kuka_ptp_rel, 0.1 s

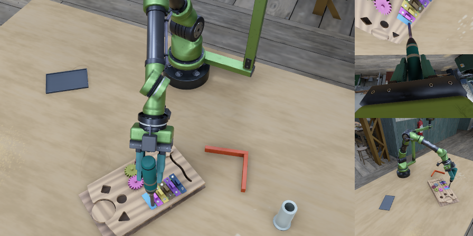R joints 9 25 30 95 -31 35 4, 536 140 194, 54 17 -83, -30 95 0, 37. Camera 936 397 993, -57 -26 -78, -42 91 0

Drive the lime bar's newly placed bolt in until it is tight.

PTP_REL {A1 -3.08, A2 -0.78, A3 -2.68, A4 0.21, A5 -1.93, A6 0.74, A7 5.15}
GRIP(0.2)
